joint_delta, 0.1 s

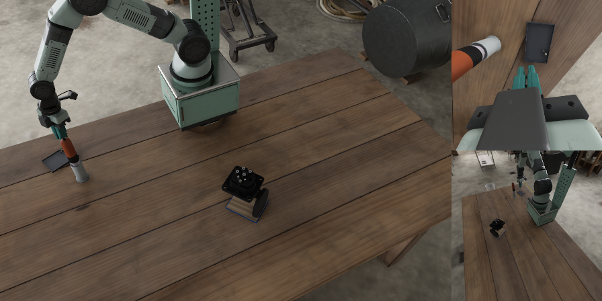R joints 94 46 4 101 -1 30 -37, -3 -538 133, 4 -6 -100, -81 -59 0, 8. Camera 1028 -410 1113, -57 29 -77, 44 90 2

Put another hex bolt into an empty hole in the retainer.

R493409502589542464551492
